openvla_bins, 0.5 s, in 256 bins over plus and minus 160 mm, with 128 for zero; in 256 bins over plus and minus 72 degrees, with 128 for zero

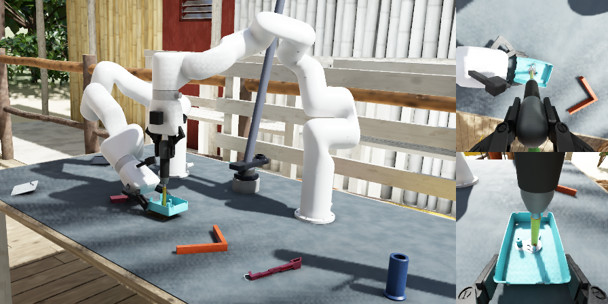R -226 150 1440, 65 64 -42, -64 15 -76, 85. L -189 -9 1372, -4 97 22, 90 13 -43, 35. Camera 518, 4 -97 -22

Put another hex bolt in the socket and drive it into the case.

128 128 128 128 128 128 212 130 105 123 128 128 128 0
